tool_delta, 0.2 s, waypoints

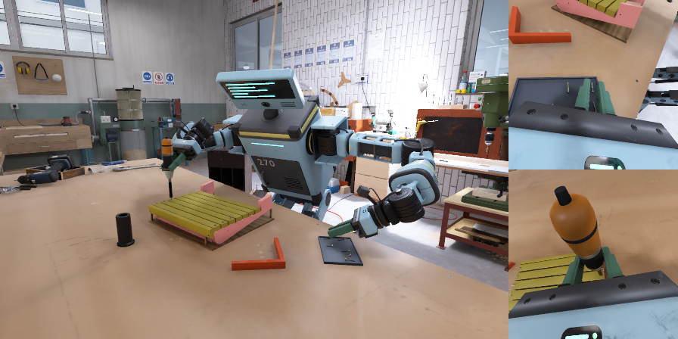R -302 209 990, -49 57 -66, -80 0 60, 35. L 229 362 784, -80 51 32, 38 0 93, 13. Base. Camera 1153, 0 22 98, 100 0 0

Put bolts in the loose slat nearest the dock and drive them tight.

R499499501500500500465 L500500500
